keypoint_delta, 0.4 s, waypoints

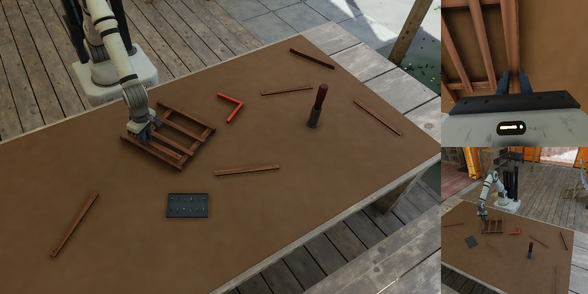R -281 1008 840, 0 100 0, -51 0 -86, 20. Base. Camera 1849, 0 78 62, 100 -1 0

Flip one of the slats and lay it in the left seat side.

R510530506498500496502500507
